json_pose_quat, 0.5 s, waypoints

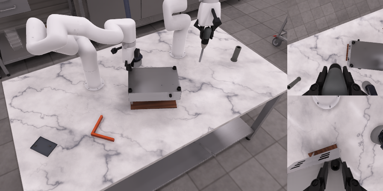R 208 -135 195, 0 -1 -100, -68 73 -1, 33. L 429 188 427, 27 -10 -96, -36 -93 -1, 36. Camera 1110 -552 1049, -58 33 -75, 49 87 0
{"right": {"position": [0.208, -0.135, 0.195], "rotation": [0.000, 0.368, -0.930, 0.005], "gripper": 0.033}, "left": {"position": [0.429, 0.188, 0.427], "rotation": [0.024, 0.973, -0.181, 0.144], "gripper": 0.036}}

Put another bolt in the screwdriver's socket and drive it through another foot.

{"right": {"position": [0.208, -0.136, 0.195], "rotation": [0.000, 0.069, -0.998, 0.005]}, "left": {"position": [0.429, 0.188, 0.428], "gripper": 0.026}}
